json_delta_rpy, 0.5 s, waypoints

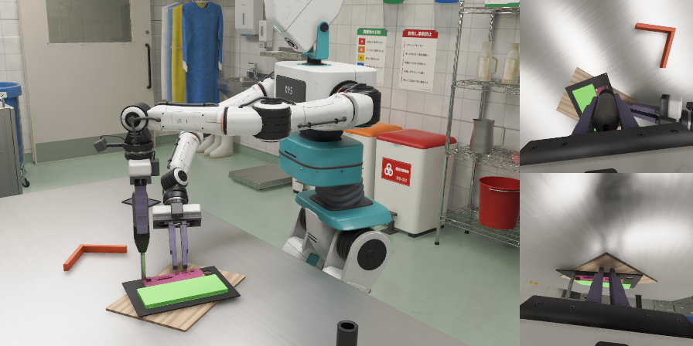R 522 170 783, 14 76 -64, -98 18 0, 14. L 623 221 921, 0 0 -100, -14 -99 0, 38. Base. Camera 831 1484 1400, -36 -89 -27, -93 37 1

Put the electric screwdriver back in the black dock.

{"right": {"position": {"x": -1.7, "y": -5.8, "z": 4.6}, "rotation": {"roll": -0.2, "pitch": 0.1, "yaw": 0.1}}, "left": {"position": {"x": -3.4, "y": 5.9, "z": 92.3}, "rotation": {"roll": -0.3, "pitch": 0.0, "yaw": -0.1}, "grip": 0.22}, "base": {"forward": 0.0, "left": 0.1, "turn_left": 0.0}}
